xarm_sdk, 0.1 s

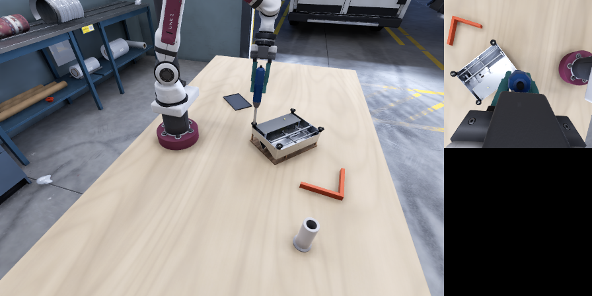R 305 68 234, 2 -34 -94, -100 -8 1, 29. Camera 400 -648 591, -23 71 -66, 95 30 0
arm.set_servo_cartesian([304.7, 67.7, 234.3, 179.6, -20.1, -85.5])
arm.set_gripper_position(310)

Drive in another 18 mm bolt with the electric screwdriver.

arm.set_servo_cartesian([304.7, 67.0, 238.6, 179.5, -19.7, -83.1])
arm.set_gripper_position(5)
